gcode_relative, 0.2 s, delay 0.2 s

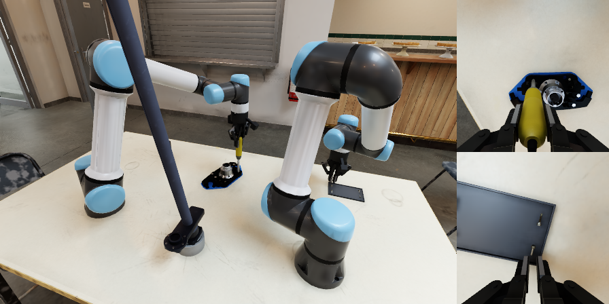R 532 -467 45, 0 0 -100, -21 98 0, 10. L 462 -28 189, 1 -1 -100, -94 35 -1, 29. Camera -506 -309 682, 83 28 -48, 33 -94 1

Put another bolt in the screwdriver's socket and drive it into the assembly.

T2 G91 G1 X0.0 Y0.0 Z-1.1 A0.0 B0.0 C0.0 S19.6
